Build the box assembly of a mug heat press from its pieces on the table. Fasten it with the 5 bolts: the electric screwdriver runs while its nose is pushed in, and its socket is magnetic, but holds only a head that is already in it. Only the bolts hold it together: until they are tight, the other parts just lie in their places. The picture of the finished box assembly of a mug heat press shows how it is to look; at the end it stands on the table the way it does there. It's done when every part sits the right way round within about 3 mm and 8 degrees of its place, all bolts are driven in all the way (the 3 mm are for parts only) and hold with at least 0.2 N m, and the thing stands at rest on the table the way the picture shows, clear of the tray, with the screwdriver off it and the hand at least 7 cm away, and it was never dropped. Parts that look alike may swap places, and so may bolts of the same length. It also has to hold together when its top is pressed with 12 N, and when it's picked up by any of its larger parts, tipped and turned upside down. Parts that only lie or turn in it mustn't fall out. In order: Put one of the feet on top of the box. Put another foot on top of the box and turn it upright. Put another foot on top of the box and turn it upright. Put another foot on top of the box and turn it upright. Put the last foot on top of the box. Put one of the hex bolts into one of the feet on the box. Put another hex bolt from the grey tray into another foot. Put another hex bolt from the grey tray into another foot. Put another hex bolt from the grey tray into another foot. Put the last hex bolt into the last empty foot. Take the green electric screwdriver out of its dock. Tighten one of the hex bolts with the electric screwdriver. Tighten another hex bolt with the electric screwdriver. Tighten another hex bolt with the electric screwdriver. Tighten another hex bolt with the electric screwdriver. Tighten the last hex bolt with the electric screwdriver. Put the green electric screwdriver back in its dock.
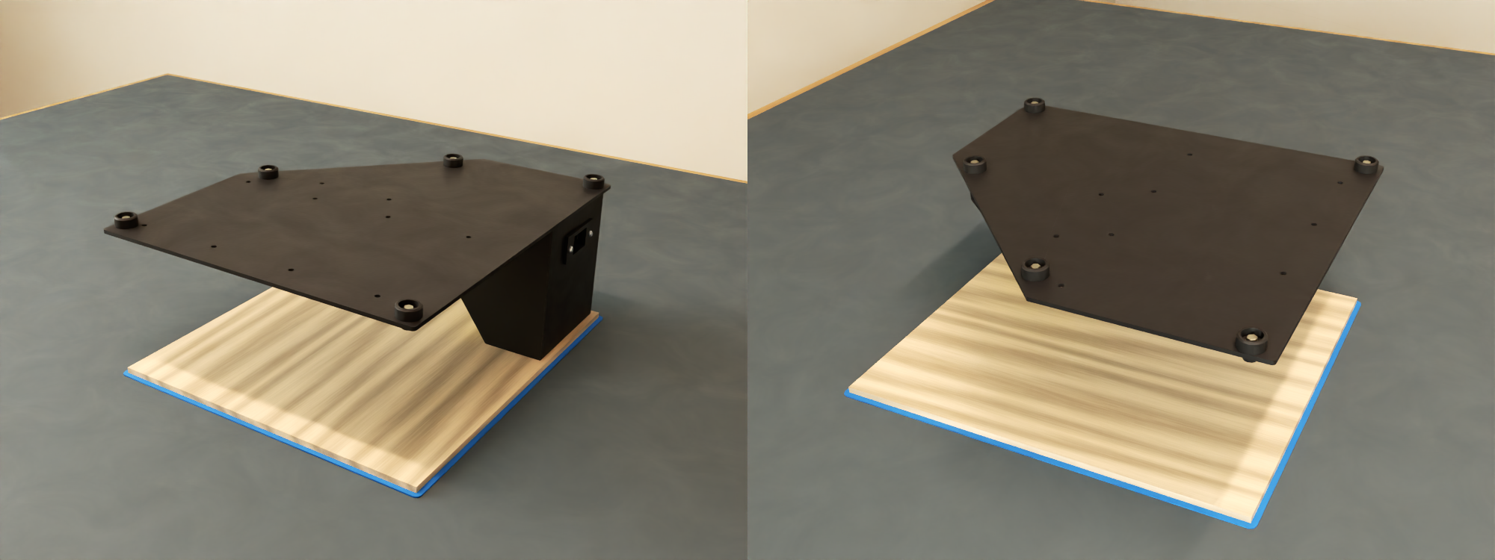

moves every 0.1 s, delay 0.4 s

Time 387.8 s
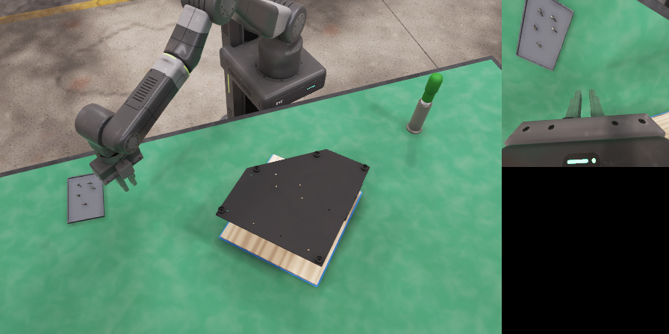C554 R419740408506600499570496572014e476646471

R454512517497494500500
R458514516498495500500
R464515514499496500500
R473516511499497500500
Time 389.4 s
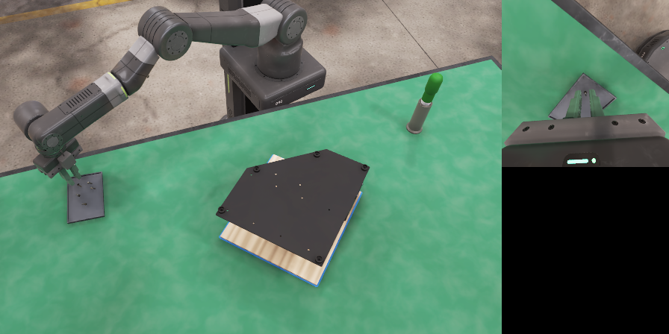C554 R377757423510599494555499584014e447673474

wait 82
R501501501500500500503
R500504501500499500500
R500506501500498500500
R500507501500498500494
R500507500
R500506500
R501504500
R501502501
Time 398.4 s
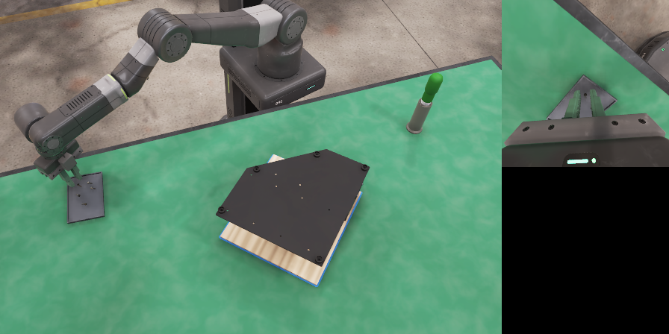C554 R377760423510599495553499585017e446674474

R501501501
hold
hold
hold
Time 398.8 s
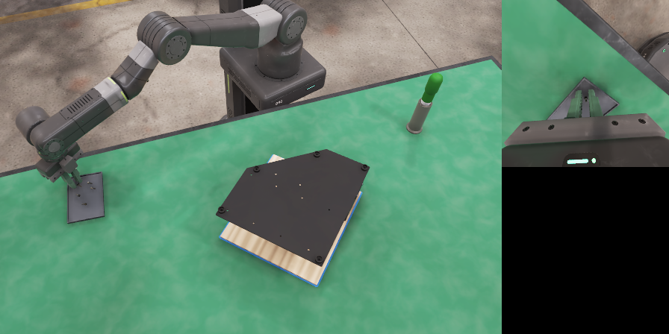C554 R376762423510599495553499585012e446676473

hold
hold
hold
hold
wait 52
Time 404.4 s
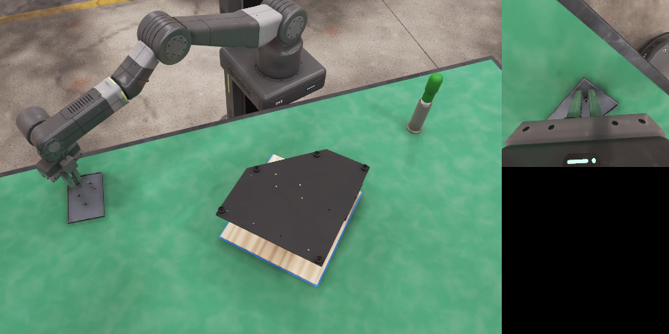C554 R376762423510599495553499585012e446676473

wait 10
R501500501500500501497
hold
R501500501500500500508
hold
hold
R500500500500500500497
R501500500500500500497
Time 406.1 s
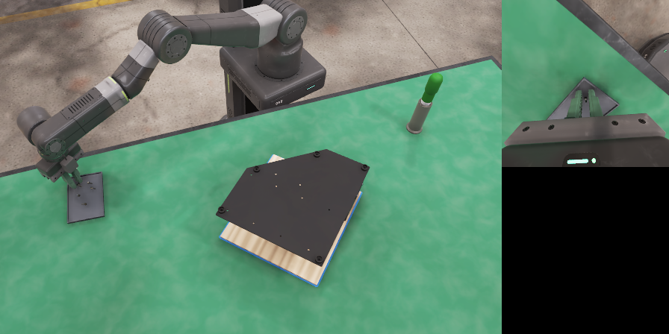C554 R376762423509599494553500585012e446675473

hold
hold
hold
hold
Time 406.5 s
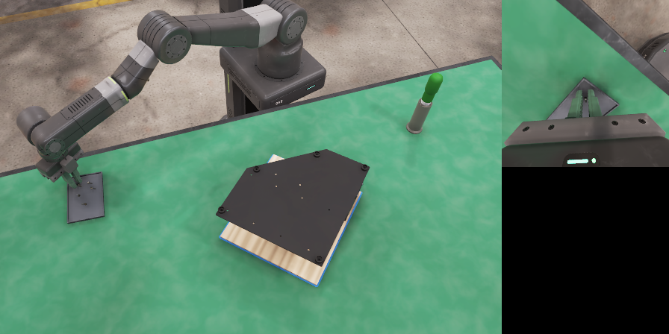C554 R376762423509599495553500585010e446676473

hold
hold
R501500501500500500496
R501500501500500500497
hold
R501500500500500500508
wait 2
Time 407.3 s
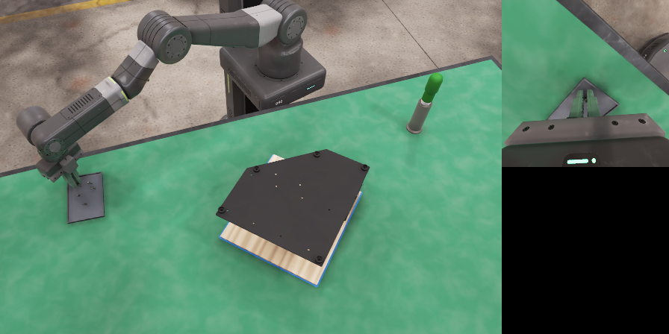C554 R376762423509599495553500585006e446676473

hold
hold
hold
hold
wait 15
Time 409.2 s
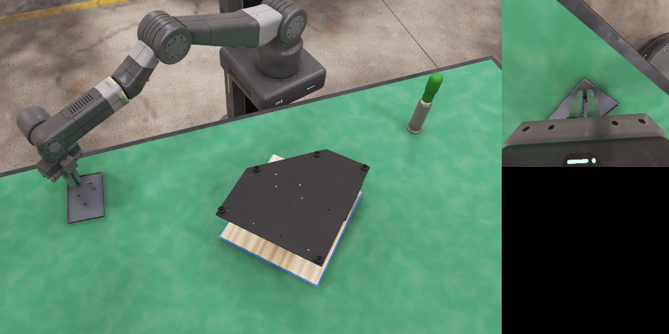C554 R376762423509599495553500585006e446676473

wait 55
R501498501500500500504
R501493501
R501484501
R502472500
R505462499501499500500
R511455497502498501500
R519455494503496502500
R530461490505495503500
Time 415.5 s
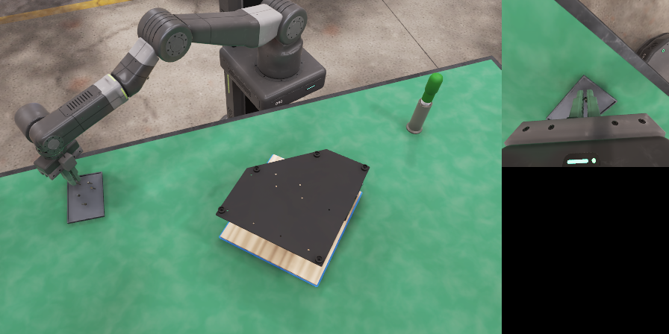C554 R377758423509599495553500585006e447674474

R538470487506494504500
R544479485506493504500
R547486485505493505500
R547491485505493505500
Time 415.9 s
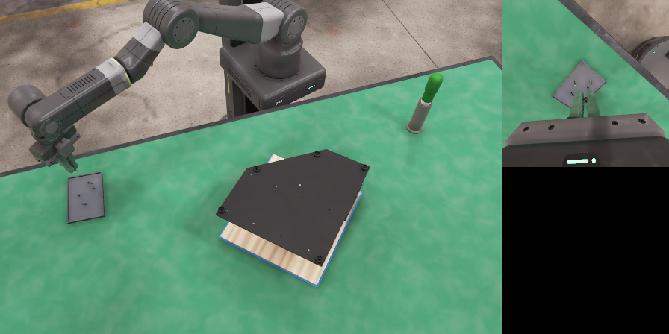C554 R382740421507600498549498587006e452665474

R547491484505493506500
R547492483505493506500
R548492482505493506500
R547492482504493506500
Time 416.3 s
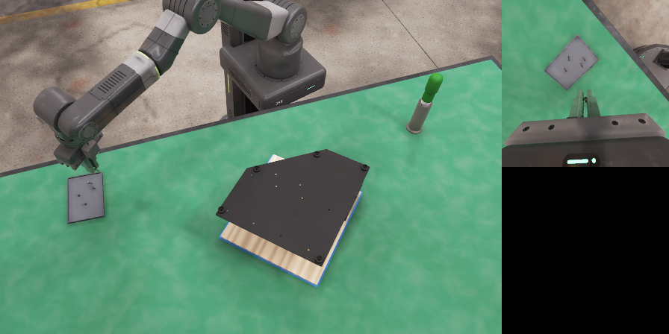C554 R401732414500600507541494591006e465652472

R547491482504493506500
R547492483503493507500
R547492484503493507500
R546492484502494507500
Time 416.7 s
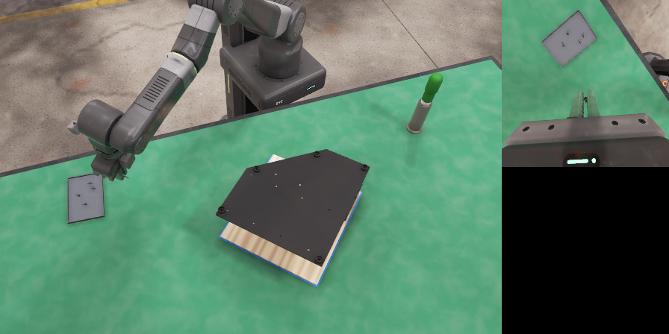C554 R421729407490599514531490594006e480645469

R546492483502494507500
R547491483502493507500
R547491483502493507500
R547491483501493508500
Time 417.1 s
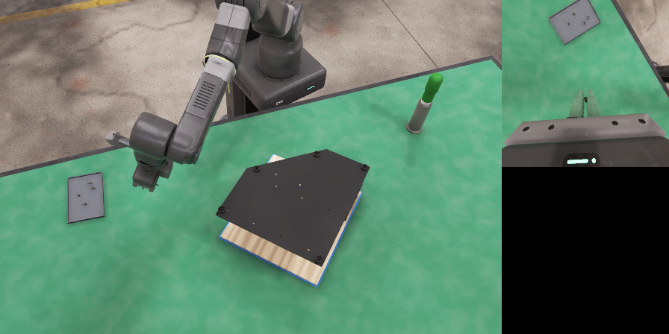C554 R441725399478596516522489597006e494640467

R547491482500493508500
R547491482500493508500
R546491483500493507500
R546491482499493507500
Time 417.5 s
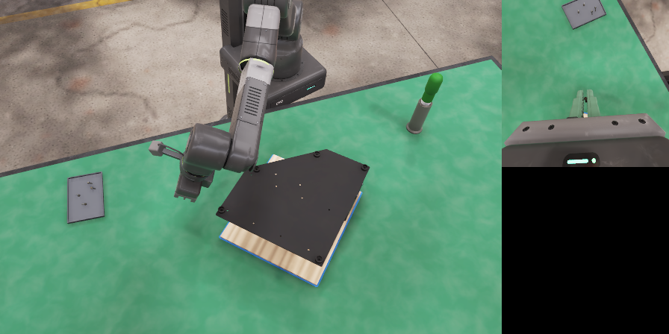C554 R461722391466593516514488598006e507639465

R545491482499492508500
R546491481498492508500
R547491481498493508500
R547491482498493507500
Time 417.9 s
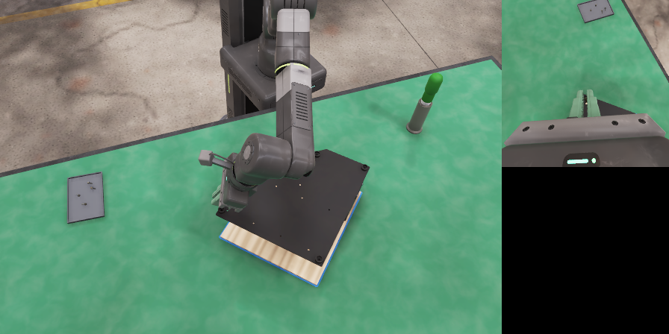C554 R481718383454588512505489599006e520639463

R547491481497493507500
R547491481496492507500
R547491481496492508500
R547491481496492507500
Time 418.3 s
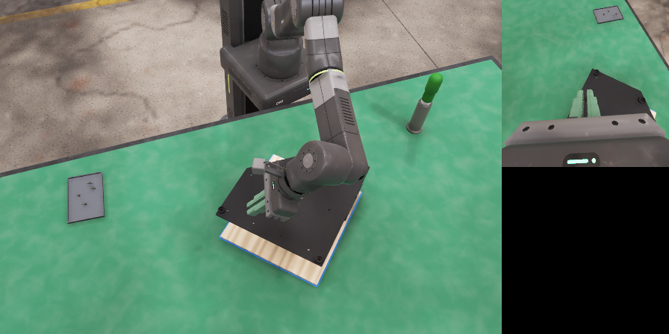C554 R501715374443582504495491599006e532642461

R547493481496493507500
R547498481496494506500
R543507483496494505500
R533519487497496503500
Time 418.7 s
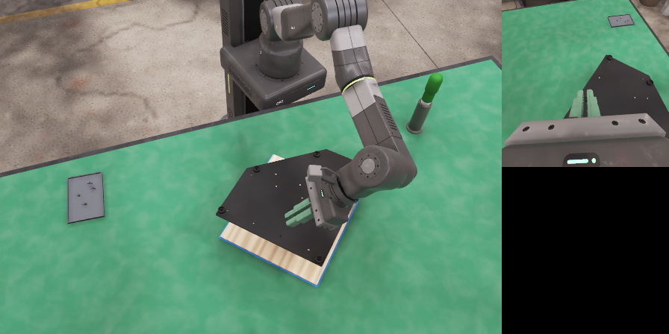C554 R522711366434575493484495599006e545648459

R522526491498497502500
R511527496
R504522500
R500514501
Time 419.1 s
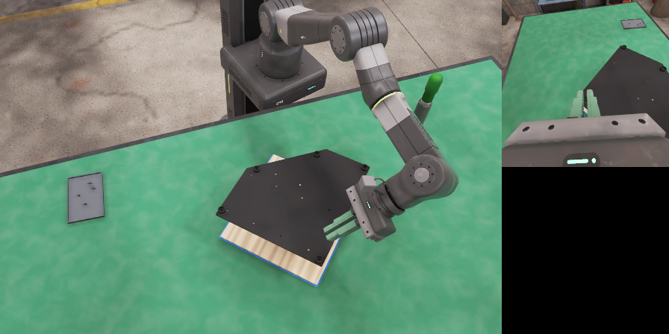C554 R541712358429569483476499597006e556659456

R500508501
hold
hold
hold
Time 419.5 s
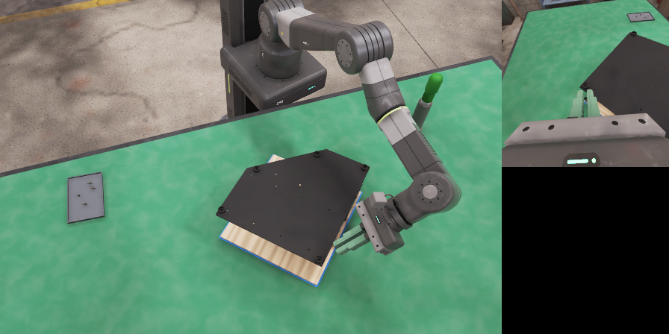C554 R545723356429568481474500597006e561666453

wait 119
R499500501
R496500501
R493499500
R488499498
R485499497
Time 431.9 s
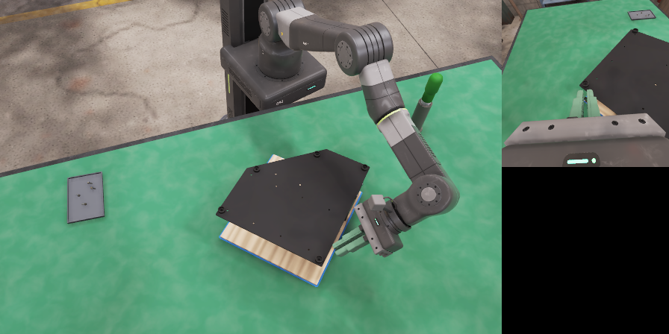C554 R545724356429568481474500597006e561667453

R484500497
R485499497
R487500498
R490501498
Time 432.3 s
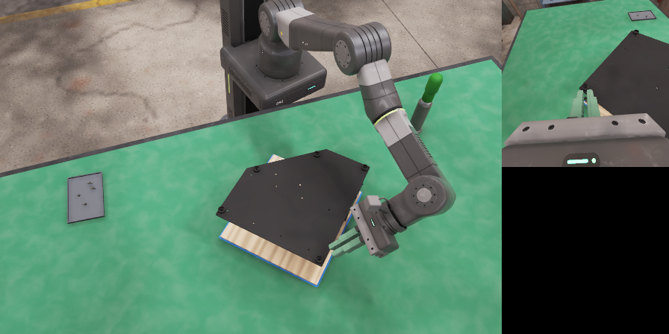C554 R542725355429568481474500597006e559666453

R493503499
R496503500
R498503501
hold
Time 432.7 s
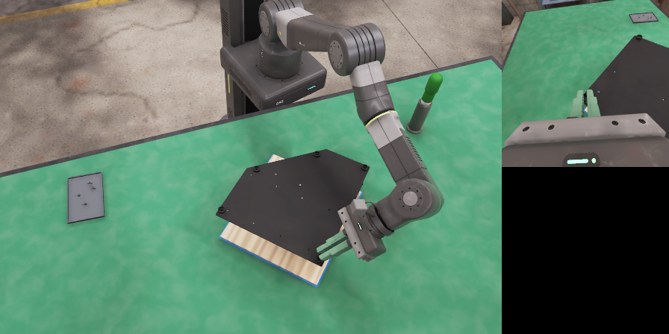C554 R536725353429568481474500597006e555666451

hold
hold
hold
hold
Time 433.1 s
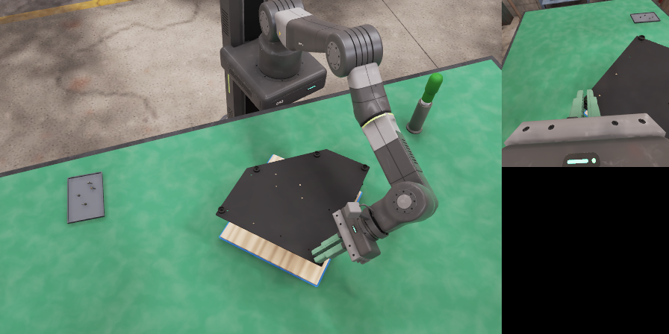C554 R534726353429568481474500597006e555666451

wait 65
R500500502
R500500503
hold
R501499502
hold
hold
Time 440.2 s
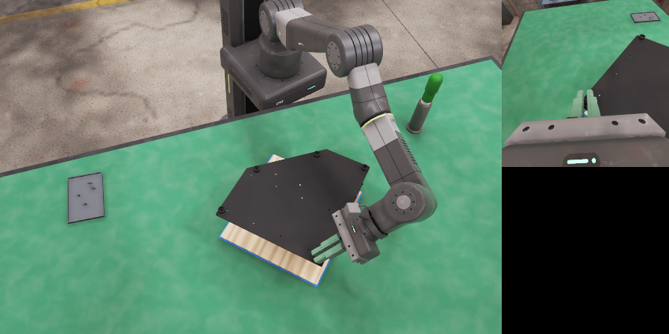C554 R534727353429568481474500597006e555666451

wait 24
R499498500
hold
hold
hold
hold
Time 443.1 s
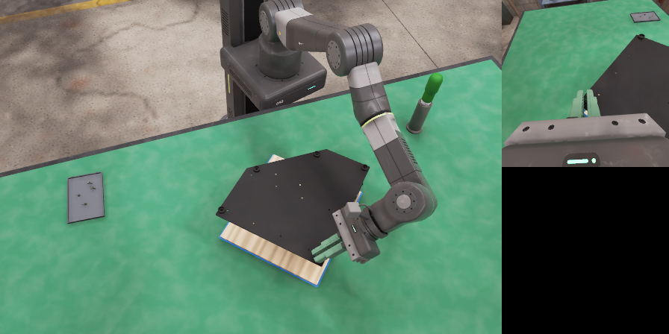C554 R534727353429568481474500597006e555666451

hold
hold
hold
hold
hold
hold
hold
hold
hold
hold
hold
R500499501
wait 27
R500500501
R500502501
R500503501
R500502501
R500502501499500502500
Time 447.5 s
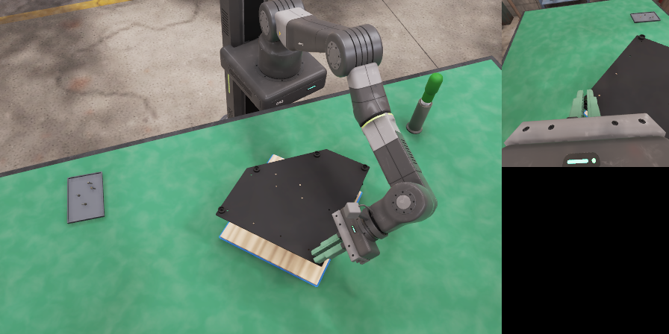C554 R534727353429568481474500597006e555666451

R501502501498500507500
R501502501497500511500
R501501501497500512500
R501501501497500512500
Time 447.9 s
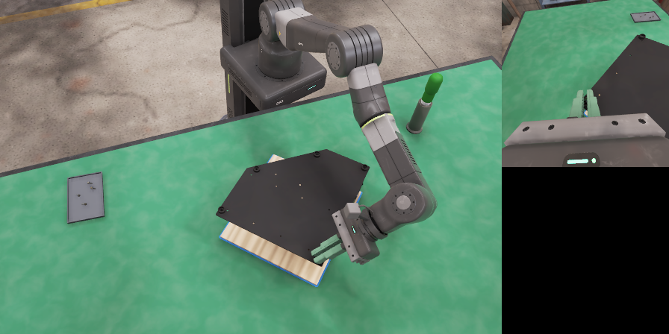C554 R534727353429567481474500597006e555667451

R501500502497500512500
R501499502497500512500
R502496502497500512500
R502498502497500510500
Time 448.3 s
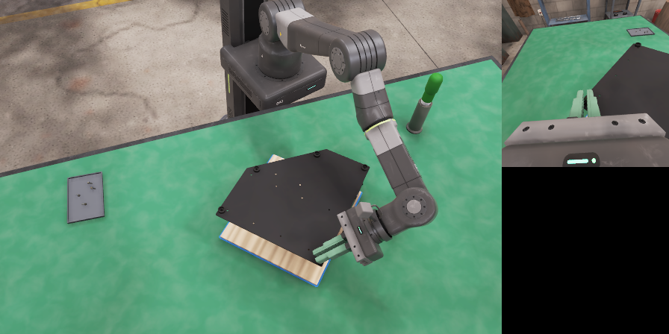C554 R534727353419554478474500597006e557670450

R502500501498500506500
R501501501
R500501501
hold
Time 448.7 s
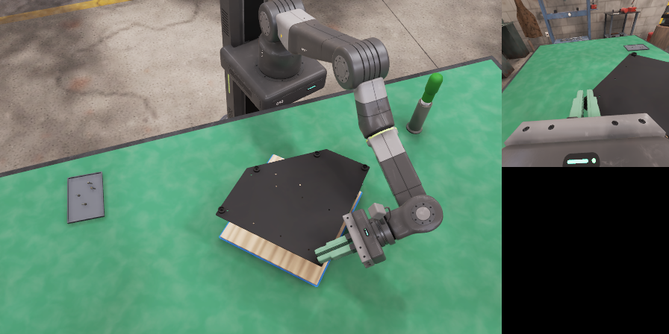C554 R535727353411538476474499597006e560674449

R500500502
hold
hold
hold
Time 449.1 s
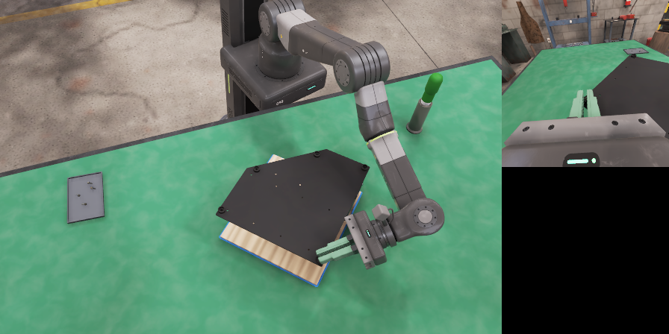C554 R536728353409535476474500597006e561676449

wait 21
R500499501
R500498501500500500515
R500498501500500500504
hold
hold
R500499501500500500495
hold
hold
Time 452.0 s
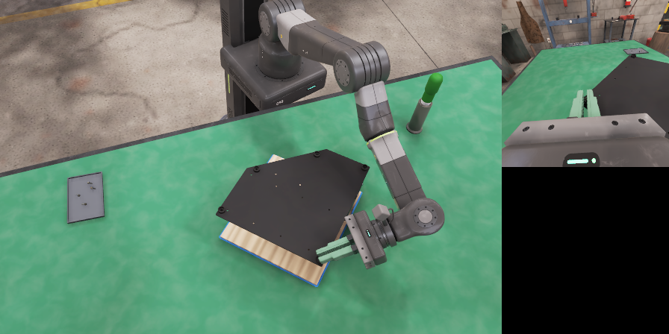C554 R536727353409535476474499597010e561676449

hold
R499499501500500500495
hold
hold
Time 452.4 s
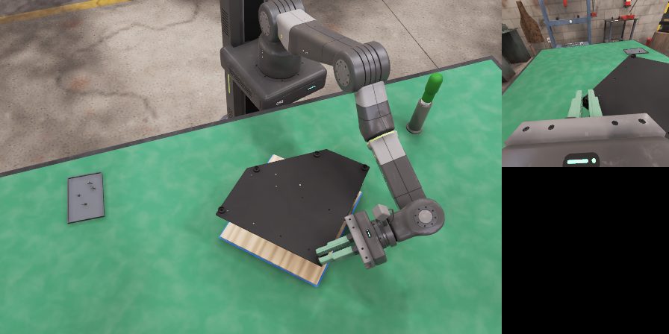C554 R536727353409535476474499597016e561676449

R500499502500500500505
hold
hold
hold
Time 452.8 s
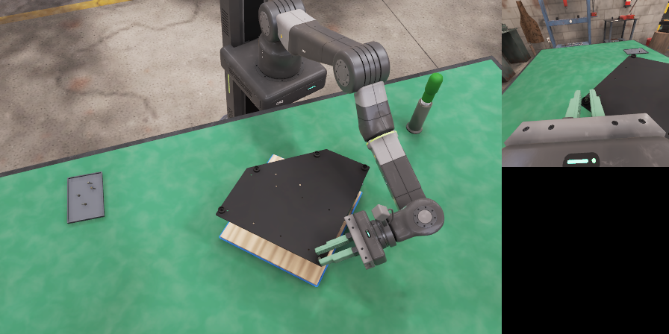C554 R536727353409535476474499597016e561676449

hold
R500499501
hold
hold
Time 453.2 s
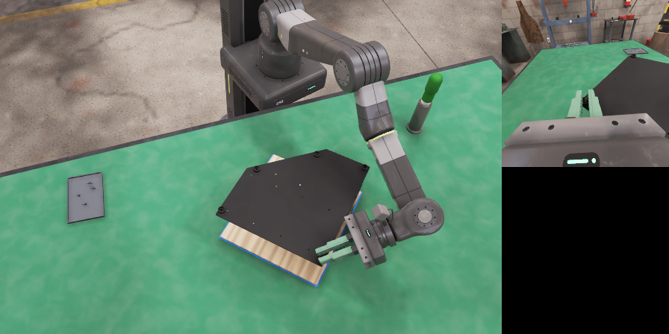C554 R536727353409535476474499597011e561676449

hold
hold
hold
hold
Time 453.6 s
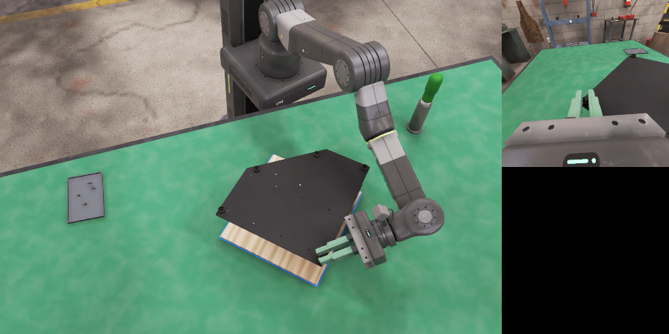C554 R536727353409535476474499597011e561676449

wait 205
R500494501
R501488501499500500503
R501476502500500499500
R500465504501501499500
R490459509502503498500
R477462515504505496500
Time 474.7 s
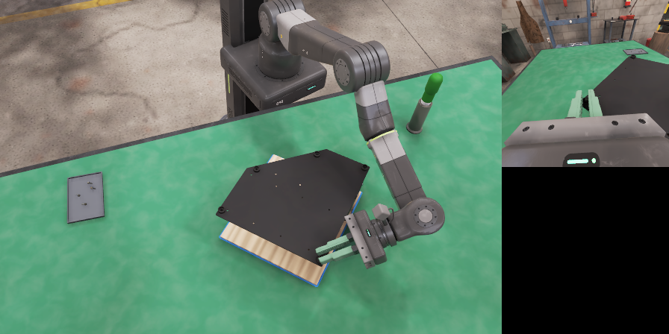C554 R536725353409535476474500597011e561675449

R463474521507507493500
R456489524509508491500
R453502525509509490500
R452508525508510490500
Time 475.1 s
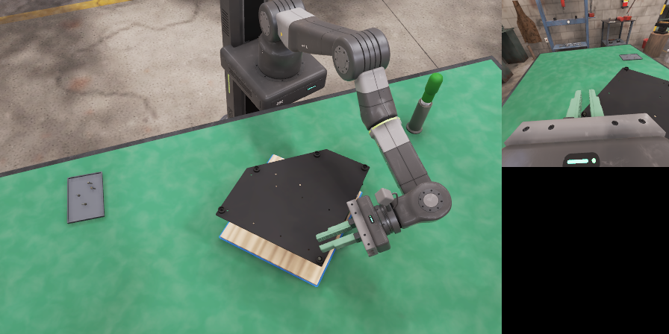C554 R533712356410538479477498597014e559669451

R452511525508509489500
R453511525507509488500
R453511526506508488500
R453511526506508488500
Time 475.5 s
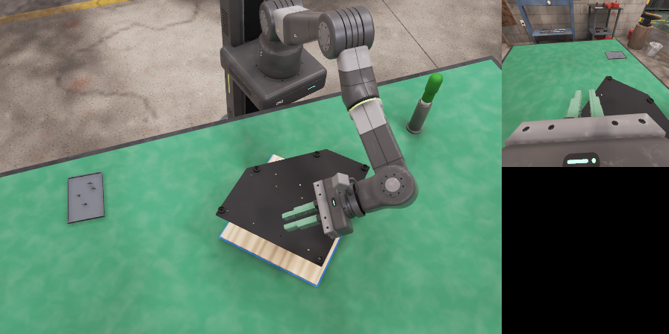C554 R514709365414551496488488598014e549657454

R454511525505507487500
R454511524504507487500
R454510524503507487500
R454510523502507487500
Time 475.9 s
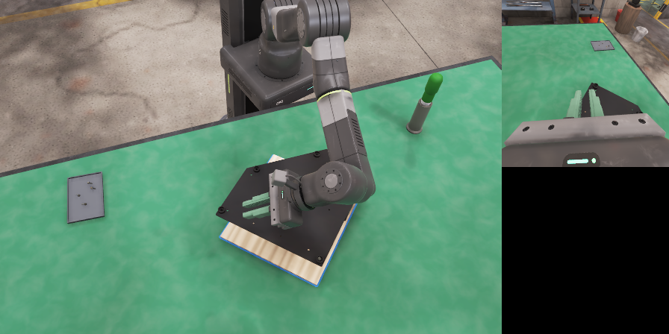C554 R491715377426566514498478597014e533649456

R455510523502506487500
R455510523501506487500
R455510523499506487500
R454510523498505487500
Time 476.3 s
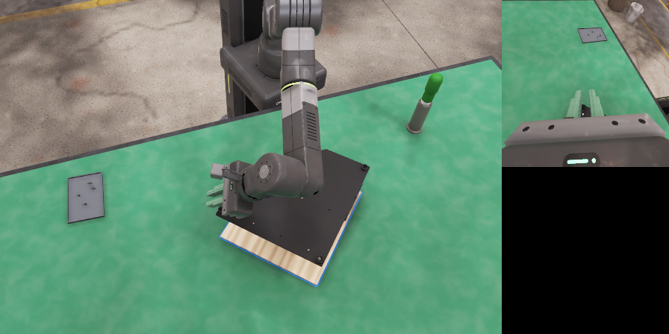C554 R473719385440577523503473596014e523646458

R454510522498505488500
R453510521498505488500
R453510521496505488500
R454509522495504488500
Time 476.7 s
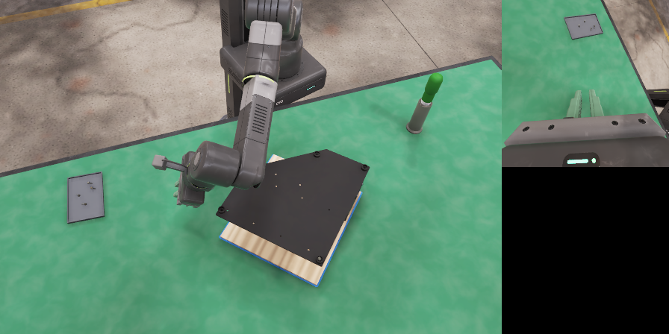C554 R453724395459587528506472596014e508644460

R455509522494504489500
R454509521494504490500
R453509520493504490500
R453509520492504490500
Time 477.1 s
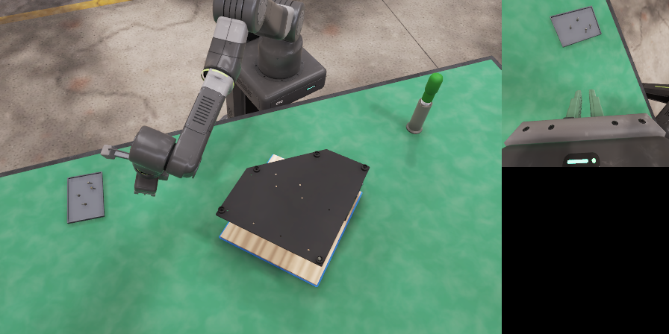C554 R433729403477594527508474596014e493645463

R453510519492504491500
R454510519491504492500
R455514519491503493500
R456518519491503494500
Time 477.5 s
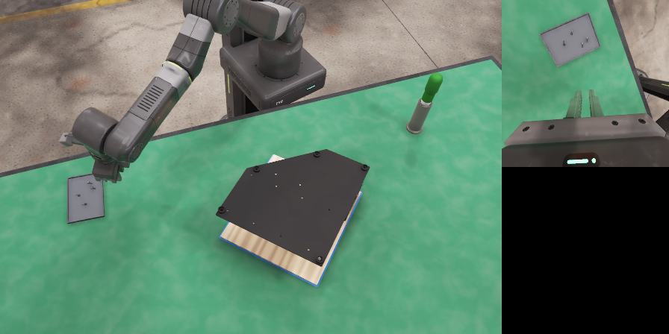C554 R410734413496598517510483598014e473651468

R464526515493502496500
R473531511495502498500
R486531506497501499500
R495527503
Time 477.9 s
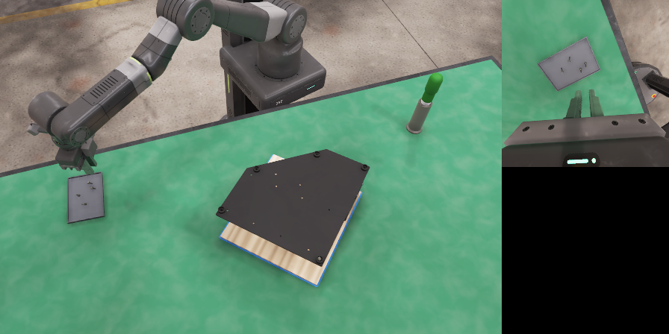C554 R393739420507600506514493599014e461657472

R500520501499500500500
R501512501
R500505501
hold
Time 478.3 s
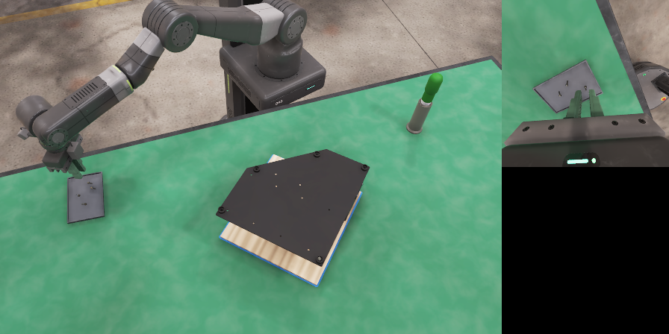C554 R383752424511599500516499599014e451667474

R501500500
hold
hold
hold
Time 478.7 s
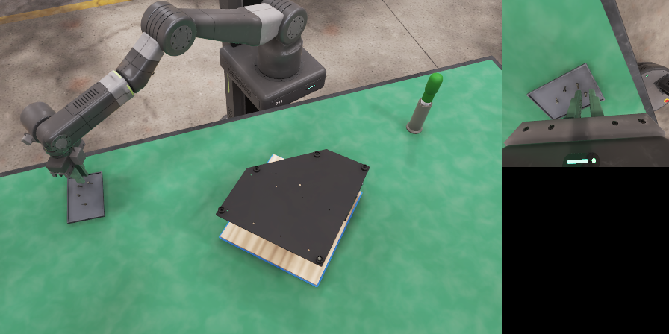C554 R382757424511599499516499599014e450669473

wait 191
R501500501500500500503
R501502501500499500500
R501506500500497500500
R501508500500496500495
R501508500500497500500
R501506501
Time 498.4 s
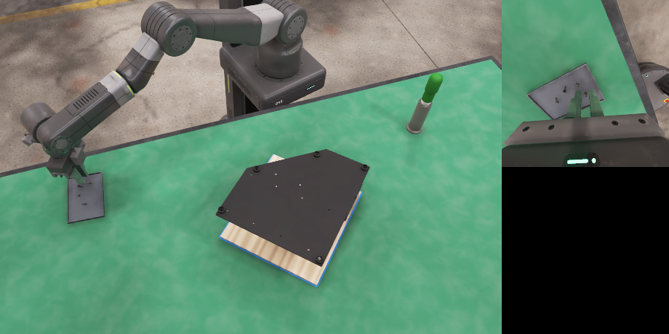C554 R383757424511599499516499599014e450669473

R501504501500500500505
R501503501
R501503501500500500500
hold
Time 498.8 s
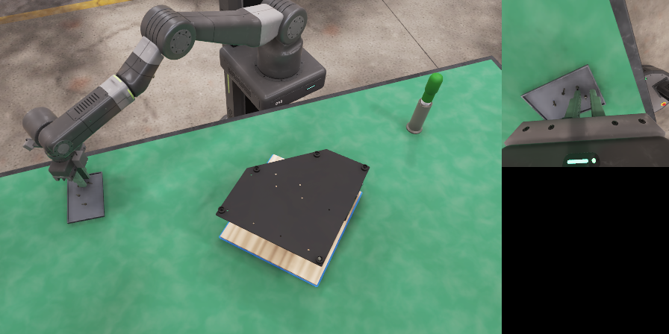C554 R383761424511599500511499599017e449671473

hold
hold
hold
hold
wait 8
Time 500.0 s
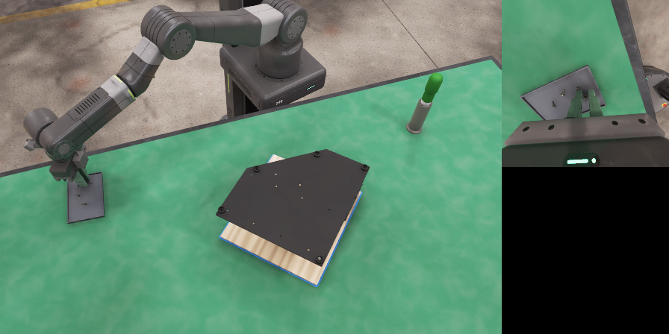C554 R383761424511599499511500599012e449672473

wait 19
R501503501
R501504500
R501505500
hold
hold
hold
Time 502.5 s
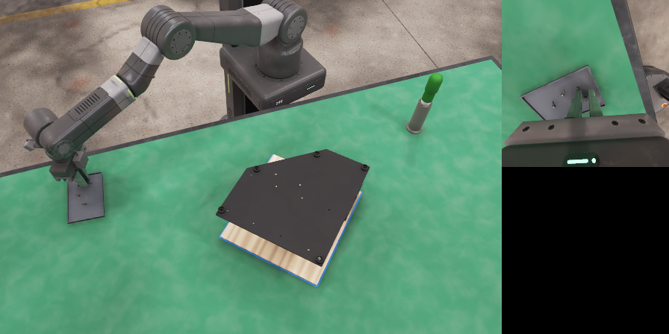C554 R383761424511599499511500599011e449672473

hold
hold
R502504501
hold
